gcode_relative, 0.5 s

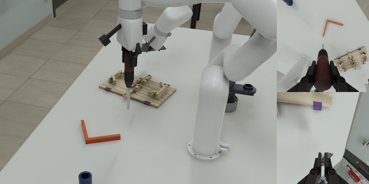R 402 -229 128, 43 -39 -81, 84 -16 52, 6. L 353 334 335, -1 -1 -100, 69 -72 0, 34. Camera 65 1464 896, 19 -84 -51, -97 -24 4

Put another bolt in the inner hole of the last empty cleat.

T1 G91 G1 X-12.1 Y80.2 Z-7.2 A-5.8 B13.9 C30.2 S0.0
T2 G91 G1 X0.0 Y0.0 Z0.0 A0.0 B0.0 C0.0 S0.0
